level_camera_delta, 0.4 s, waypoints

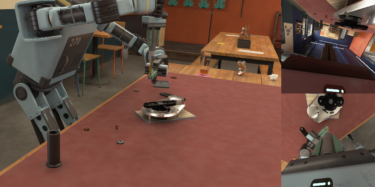R 68 212 1528, 0 100 0, -75 0 -66, 31. L 72 376 1538, -30 17 -94, 95 0 -31, 2. Base. Camera 532, 2 29 96, 100 -6 0

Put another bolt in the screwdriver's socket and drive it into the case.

R500499500500499500469 L500499500500500500513 B500499501
